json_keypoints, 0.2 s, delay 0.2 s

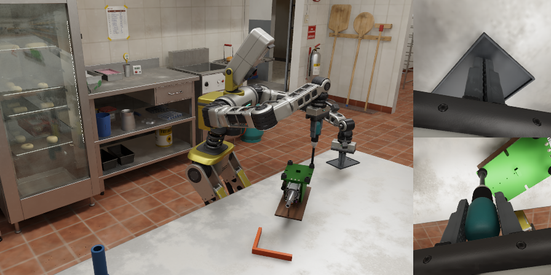R 468 -86 271, 0 0 -100, -27 -96 0, 35. L 538 239 15, 0 0 -100, -100 3 0, 2. Base. Camera 799 -1554 798, -47 81 -35, 86 51 -1
{"right": {"points": [467.7, -85.3, 390.8, 475.3, -59.3, 270.8, 460.6, -111.8, 270.8]}, "left": {"points": [537.7, 239.1, 135.0, 526.8, 239.3, 15.0, 548.8, 238.7, 15.0]}, "base": [0.0, 0.0, 0.000]}

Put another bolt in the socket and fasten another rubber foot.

{"right": {"points": [469.1, -85.0, 390.8, 475.1, -63.7, 270.8, 463.1, -107.1, 270.9]}, "left": {"points": [535.8, 240.0, 147.8, 525.7, 237.0, 27.7, 548.7, 234.6, 28.1]}}
